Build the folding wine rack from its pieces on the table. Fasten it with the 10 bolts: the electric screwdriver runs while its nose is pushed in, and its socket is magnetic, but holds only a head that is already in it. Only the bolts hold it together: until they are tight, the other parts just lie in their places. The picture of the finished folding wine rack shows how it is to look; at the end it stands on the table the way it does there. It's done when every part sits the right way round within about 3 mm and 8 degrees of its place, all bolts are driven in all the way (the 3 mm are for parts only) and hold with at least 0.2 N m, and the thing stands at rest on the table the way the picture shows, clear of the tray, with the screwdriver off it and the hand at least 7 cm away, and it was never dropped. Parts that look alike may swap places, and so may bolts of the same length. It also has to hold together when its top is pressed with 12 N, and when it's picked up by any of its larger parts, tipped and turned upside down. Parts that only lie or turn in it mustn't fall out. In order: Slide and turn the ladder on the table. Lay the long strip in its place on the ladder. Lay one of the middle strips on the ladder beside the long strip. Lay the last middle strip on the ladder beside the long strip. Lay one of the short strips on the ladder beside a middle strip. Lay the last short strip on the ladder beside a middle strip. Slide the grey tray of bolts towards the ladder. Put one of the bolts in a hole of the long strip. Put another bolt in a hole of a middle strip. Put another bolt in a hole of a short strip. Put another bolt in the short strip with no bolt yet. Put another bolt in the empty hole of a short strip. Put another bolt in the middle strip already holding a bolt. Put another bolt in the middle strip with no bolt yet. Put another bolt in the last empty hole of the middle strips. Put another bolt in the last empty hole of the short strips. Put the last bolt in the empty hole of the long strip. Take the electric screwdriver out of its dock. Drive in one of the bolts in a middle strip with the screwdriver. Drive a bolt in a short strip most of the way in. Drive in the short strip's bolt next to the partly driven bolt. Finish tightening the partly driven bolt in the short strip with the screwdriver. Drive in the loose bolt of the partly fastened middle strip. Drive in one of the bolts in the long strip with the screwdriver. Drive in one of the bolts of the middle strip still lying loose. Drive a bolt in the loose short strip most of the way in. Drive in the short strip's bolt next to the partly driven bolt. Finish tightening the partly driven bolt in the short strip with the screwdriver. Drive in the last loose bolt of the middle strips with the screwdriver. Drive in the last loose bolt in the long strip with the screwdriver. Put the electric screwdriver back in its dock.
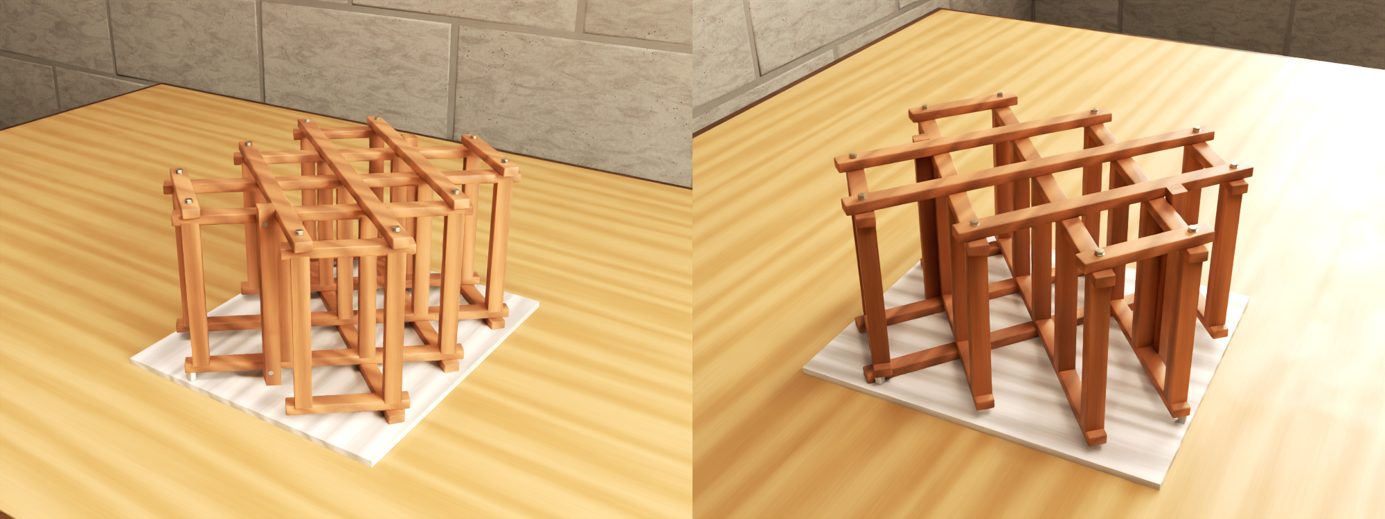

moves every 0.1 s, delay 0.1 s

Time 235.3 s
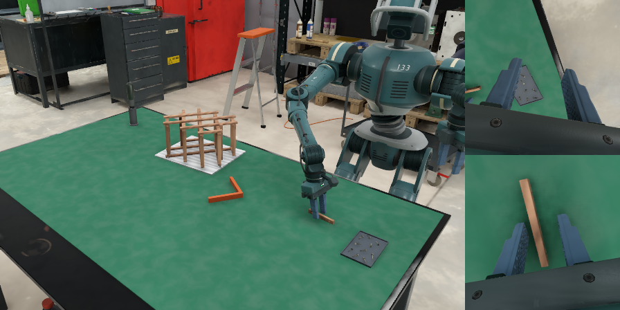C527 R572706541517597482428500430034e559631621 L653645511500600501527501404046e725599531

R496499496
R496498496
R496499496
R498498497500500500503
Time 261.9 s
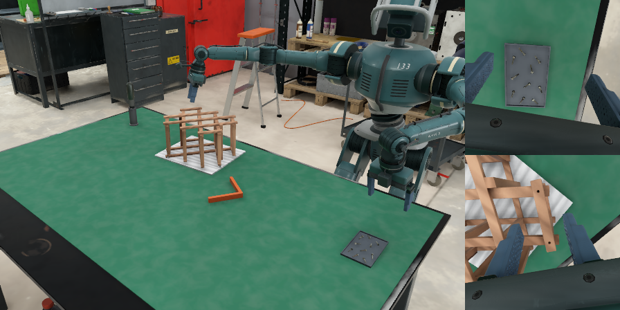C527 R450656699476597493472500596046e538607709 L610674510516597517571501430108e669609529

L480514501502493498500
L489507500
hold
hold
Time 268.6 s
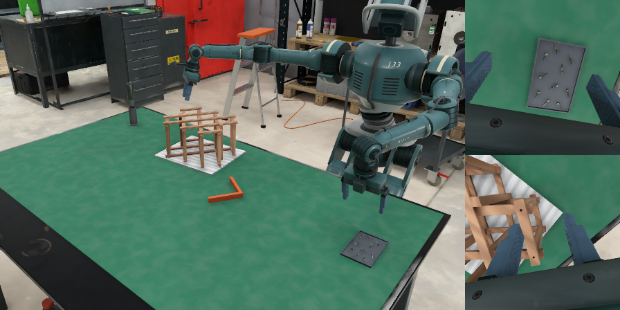C527 R442656705476597493472500596046e530607715 L597678517516597520576501435108e653612540

B500467500
B500468500
B501470501
B501474501
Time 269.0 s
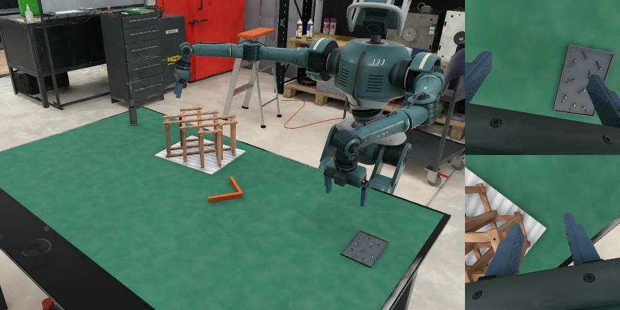C527 R431656715476597493472500596046e519607725 L585678526516597520576501435108e642612549

B500479500
B500486500
B500492500
hold
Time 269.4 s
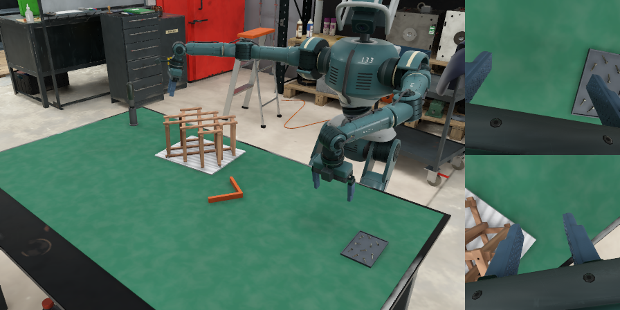C527 R423656721476597493472500596046e510607731 L578678533516597520576501435108e634612556

hold
hold
hold
hold
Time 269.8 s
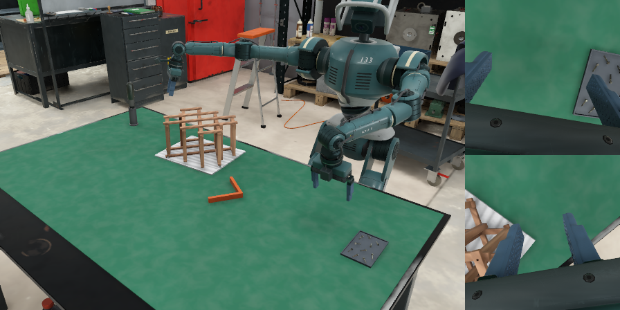C527 R423656721476597493472500596046e511607731 L578678533516597520576501435108e634612556

hold
hold
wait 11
R503499497 L501501499
R508499491500499499500 L503503497
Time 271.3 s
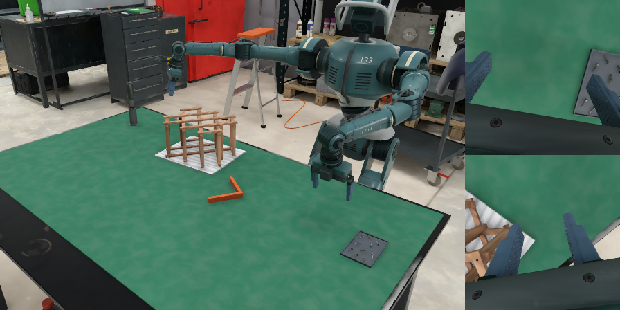C527 R423656721476597493472500596046e511607732 L578678533516597520576501435108e634613556

R516497483 L505506493499500501500
R524496474501498498500 L507509488498500502500
R531495467501497497500 L509510486497500502500
R534495463501497496500 L510511485497499503500
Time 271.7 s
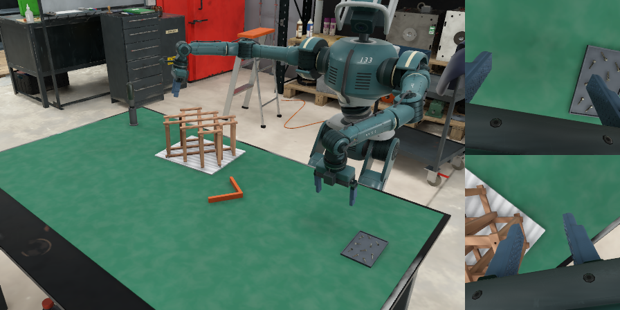C527 R431655712478597494470499595046e514607738 L580681529515597518576501435108e636614555

R535494462501497496500 L510512485497499503500
R535494462501497496500 L511512484497499502500
R535494462501497496500 L511512485497500502500
R535494462500497496500 L511512485497500503500
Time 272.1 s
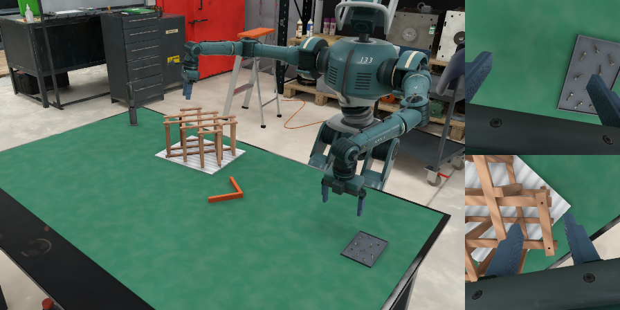C527 R449652693484599495465499594046e517607742 L586687521510599514577501436108e642616553

R535494462500497496500 L510512485497500503500
R535495463501497496500 L510512485497499502500
R534495462501497497500 L510512485497499502500
R534494463501497497500 L511512484497500502500
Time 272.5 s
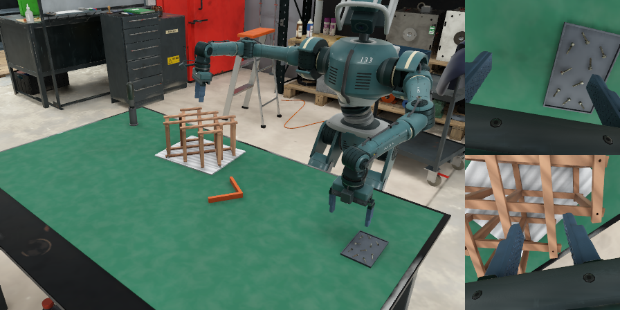C527 R462649679488599495462500592046e516607741 L590692516507599510577501436108e645618552

R535493463501496496500e491495485 L511512484497500502500
R534494463501496496500 L510512485498499503500
R534495463501497496500 L510512485497499503500
R535495463502497496500 L510513484497500502500
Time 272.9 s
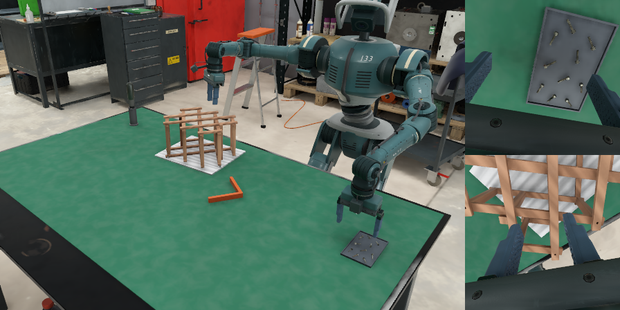C527 R480646660494600497456500590046e511605731 L595698508503600505578501437108e648621552

R533494463501497497500e490495474 L510511484497500502500
R531494465501497497500 L510511486497499502500e505505499
R527495471501498498500e493495476 L508509489497499502500
R519497480501499498500 L505507492
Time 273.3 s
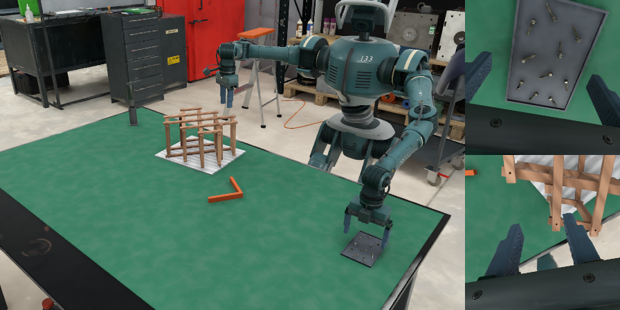C527 R494644646498600499453500588046e506604720 L599703502500600501578501437108e649624552

R510497489500499499500 L503502495
R504500496
hold
hold
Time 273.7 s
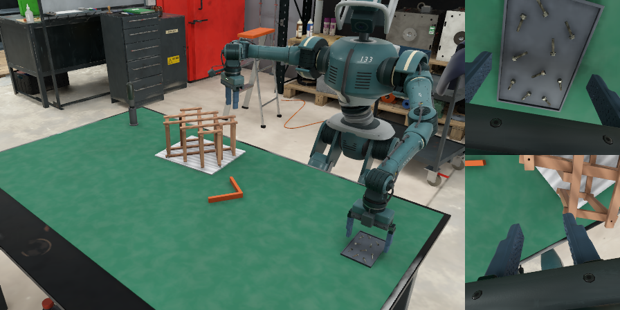C527 R497643643499600499452500588046e506603717 L600704501500600501578501437108e648624552

hold
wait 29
L499503501
L499506502
L499508503
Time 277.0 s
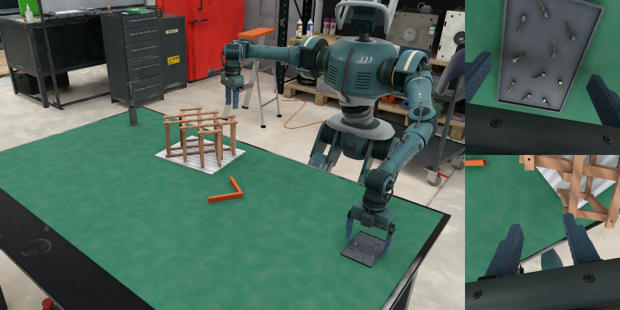C527 R497643643499600499452500588046e506603717 L600705501500600501578501437108e648625552

L499510502
L499510501
L500507500
L500504500
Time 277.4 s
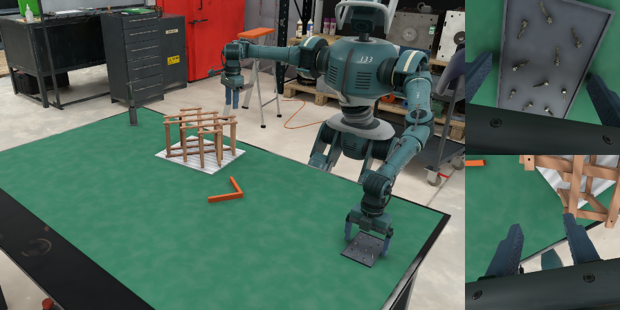C527 R497644643499600499452500588046e506603717 L600709502500600501578501437108e646627553

hold
hold
L500500500500500501472
hold
